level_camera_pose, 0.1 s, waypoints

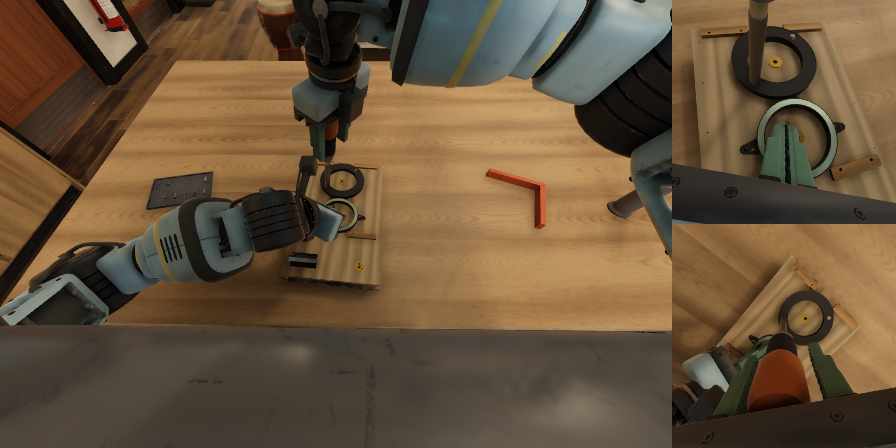R -9 286 339, -4 99 10, 65 -5 76, 52. L -12 423 285, 34 74 57, 86 0 -51, 2. Base. Camera 472, 0 86 51, 100 0 0
R498571335496599510565495576052 L497606321534574557586500449002 B500500500

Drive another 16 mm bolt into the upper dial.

R497571335496599510597502523052 L496610321532577555587500450000
